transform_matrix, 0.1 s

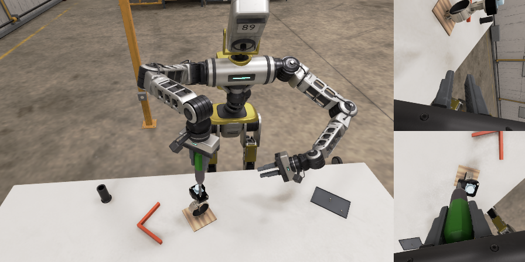R 534 -209 388, 1 0 -100, -58 -81 0, 31. L 411 54 170, -14 -87 -47, -46 -36 81, 19. Base. Camera 1019 -227 944, -76 2 -65, 5 100 -3
right matrix: 0.815 -0.580 0.005 0.534 -0.580 -0.815 -0.003 -0.209 0.006 0.000 -1.000 0.388; gripper: 0.031
left matrix: 0.876 -0.460 -0.144 0.411 -0.334 -0.365 -0.869 0.054 0.348 0.809 -0.473 0.170; gripper: 0.019
base: 0.000 0.000 0.000

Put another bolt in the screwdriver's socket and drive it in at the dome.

right matrix: 0.816 -0.579 0.006 0.534 -0.579 -0.816 -0.004 -0.209 0.007 0.000 -1.000 0.388; gripper: 0.001
left matrix: 0.964 -0.231 -0.134 0.415 -0.239 -0.518 -0.821 0.081 0.120 0.823 -0.555 0.161
